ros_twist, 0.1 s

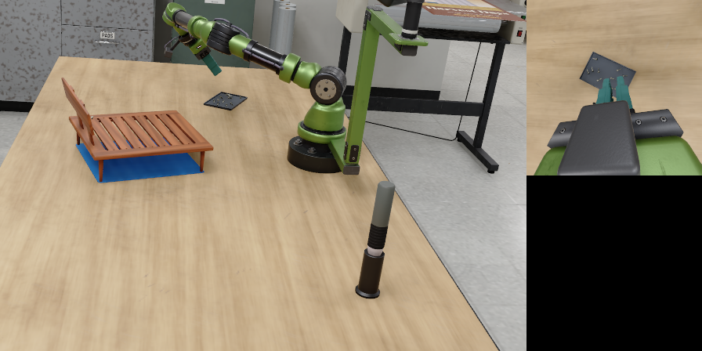R 265 -435 117, -63 -10 -77, -16 99 0, 12. Camera 432 1802 748, -14 -90 -40, -99 11 10

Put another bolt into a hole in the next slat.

twist: {linear: {x: -0.117, y: -0.139, z: -0.065}, angular: {x: -0.04, y: 0.31, z: -0.13}}
gripper: {position: 0.012}
